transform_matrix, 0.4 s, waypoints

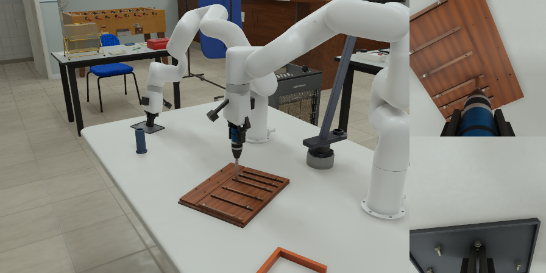R 408 -711 31, 24 5 -97, -20 98 0, 2. L 358 -28 193, 0 -1 -100, 0 -100 1, 37. Camera 1018 978 688, -44 -81 -39, -88 48 -3
right matrix: -0.950 -0.198 0.241 0.408 -0.193 0.980 0.047 -0.711 -0.245 -0.002 -0.969 0.031; gripper: 0.002
left matrix: 1.000 -0.001 0.003 0.358 -0.001 -1.000 -0.013 -0.028 0.003 0.013 -1.000 0.193; gripper: 0.037

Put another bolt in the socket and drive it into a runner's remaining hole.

right matrix: -0.950 -0.198 0.241 0.408 -0.192 0.980 0.047 -0.711 -0.245 -0.002 -0.969 0.039; gripper: 0.000
left matrix: 1.000 -0.002 -0.003 0.358 -0.002 -1.000 -0.009 -0.028 -0.003 0.009 -1.000 0.192; gripper: 0.027
